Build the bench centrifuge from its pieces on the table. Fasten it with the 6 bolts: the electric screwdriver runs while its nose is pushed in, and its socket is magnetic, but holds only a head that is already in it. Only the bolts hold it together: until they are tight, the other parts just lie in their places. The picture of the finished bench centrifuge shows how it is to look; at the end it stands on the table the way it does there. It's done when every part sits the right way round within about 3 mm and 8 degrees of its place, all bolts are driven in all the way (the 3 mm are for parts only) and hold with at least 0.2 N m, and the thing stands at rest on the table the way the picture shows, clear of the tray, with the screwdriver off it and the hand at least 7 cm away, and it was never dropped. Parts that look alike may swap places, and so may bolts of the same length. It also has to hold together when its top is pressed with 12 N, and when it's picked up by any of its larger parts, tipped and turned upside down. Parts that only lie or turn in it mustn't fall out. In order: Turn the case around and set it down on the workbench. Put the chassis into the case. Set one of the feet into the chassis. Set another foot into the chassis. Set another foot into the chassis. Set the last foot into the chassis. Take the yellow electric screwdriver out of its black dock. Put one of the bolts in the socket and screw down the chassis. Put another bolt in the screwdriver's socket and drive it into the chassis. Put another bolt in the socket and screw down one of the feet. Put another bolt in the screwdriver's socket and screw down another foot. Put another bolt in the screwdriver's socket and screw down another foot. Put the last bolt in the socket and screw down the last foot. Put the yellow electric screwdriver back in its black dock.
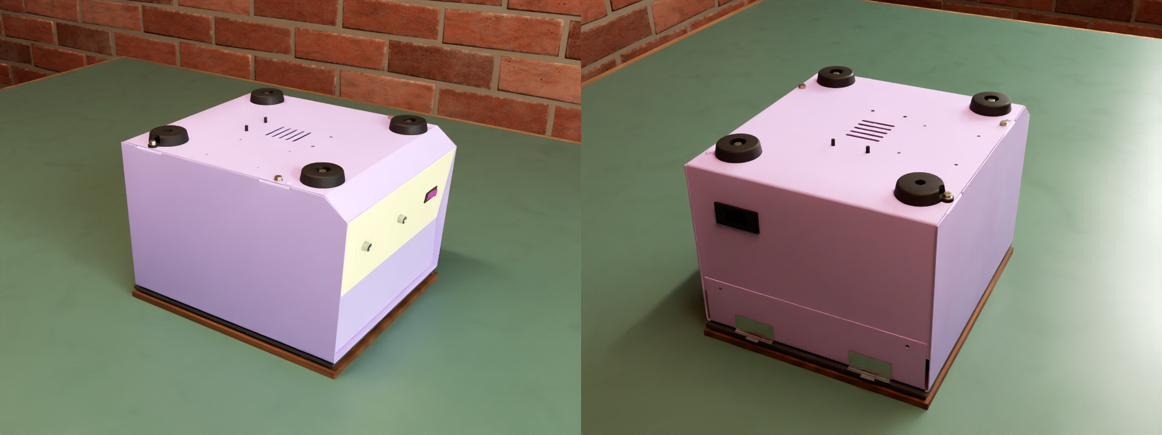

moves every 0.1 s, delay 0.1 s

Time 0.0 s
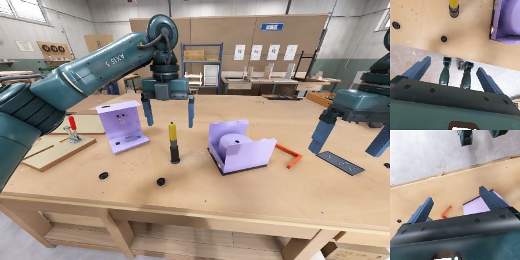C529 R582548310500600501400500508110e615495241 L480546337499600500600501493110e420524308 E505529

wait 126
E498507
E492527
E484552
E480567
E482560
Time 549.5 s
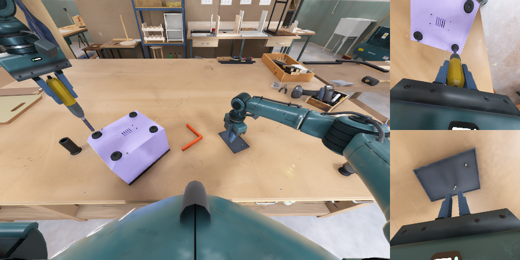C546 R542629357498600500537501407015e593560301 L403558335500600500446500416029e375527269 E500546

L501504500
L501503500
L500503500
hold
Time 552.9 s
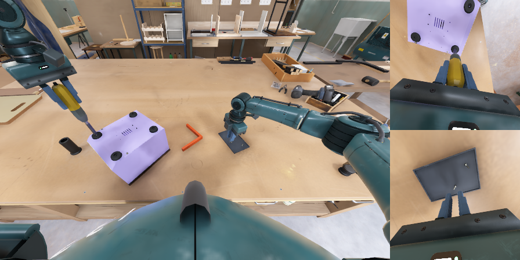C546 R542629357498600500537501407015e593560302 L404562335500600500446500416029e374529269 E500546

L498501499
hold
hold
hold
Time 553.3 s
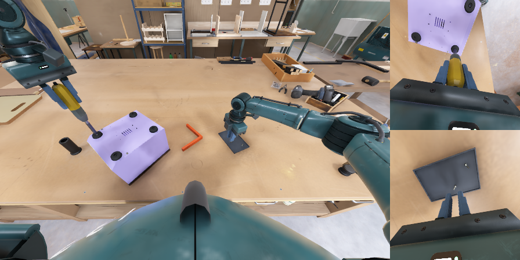C546 R542629357498600500537501407015e593560302 L404562335500600500446501416029e374529269 E500546

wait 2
Le502530510
hold
L499500500
L499499501
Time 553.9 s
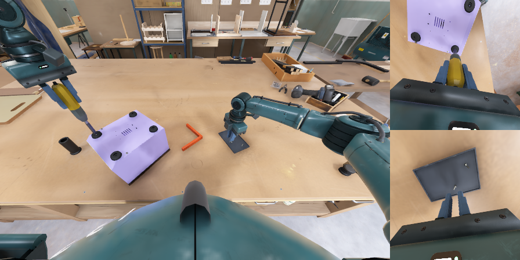C546 R542629357498600500537501407015e593560301 L404562335500600500446500416029e375535271 E500546

L499499500e499495498
hold
L500499498
hold
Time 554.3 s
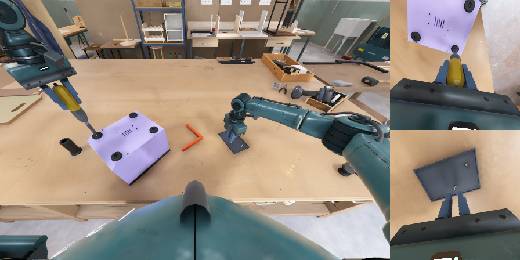C546 R542630357498600500537501407015e593560301 L404563335500600500446500416029e374536271 E500546

L501499500
L502499501
L501499501
L499499502
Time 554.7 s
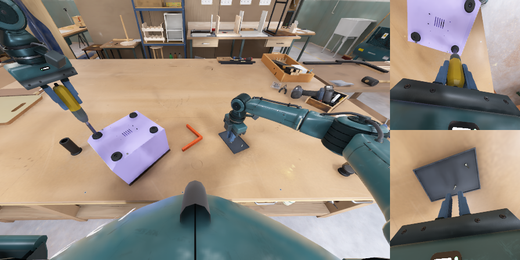C546 R542630357498600500537501407015e593560301 L404563335500600500446500416029e375536271 E500546

L498499501
L498499499
L499499497
L501499497
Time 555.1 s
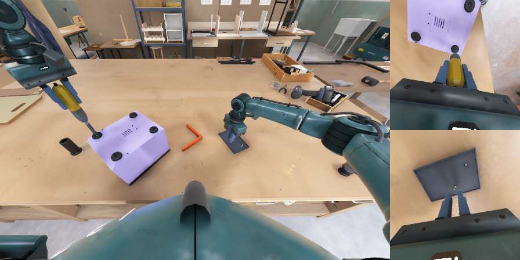C546 R542630357498600500537501407015e593560301 L403563335500600500446500416029e375536271 E500546

L502500499
L502500501
hold
L499499500
